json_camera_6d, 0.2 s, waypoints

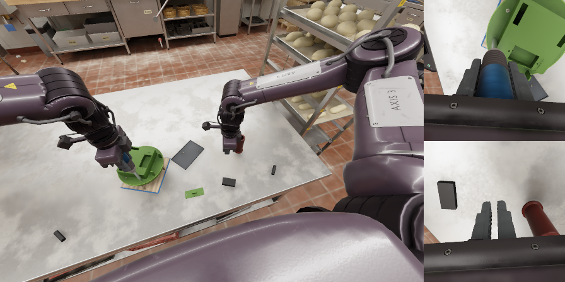R 65 40 673, 0 60 80, 3 -80 60, 7. L -279 72 516, -1 61 80, -20 -78 59, 34. Base. Head -18 53. Camera 676, 0 -60 -80
{"right": {"position": [0.065, 0.040, 0.673], "rotation": [-1.000, -0.023, 0.018, 0.029, -0.799, 0.601], "gripper": 0.007}, "left": {"position": [-0.279, 0.072, 0.516], "rotation": [-0.979, 0.156, -0.128, -0.202, -0.780, 0.593], "gripper": 0.034}, "base": [0.000, 0.000, 0.000], "head": [-0.317, 0.924]}

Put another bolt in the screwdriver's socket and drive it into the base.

{"right": {"position": [0.064, 0.040, 0.674], "rotation": [-1.000, -0.025, 0.009, 0.026, -0.799, 0.601], "gripper": 0.009}, "left": {"position": [-0.279, 0.074, 0.518], "rotation": [-0.979, 0.158, -0.126, -0.202, -0.780, 0.593], "gripper": 0.000}, "base": [0.000, 0.000, 0.000], "head": [-0.317, 0.924]}
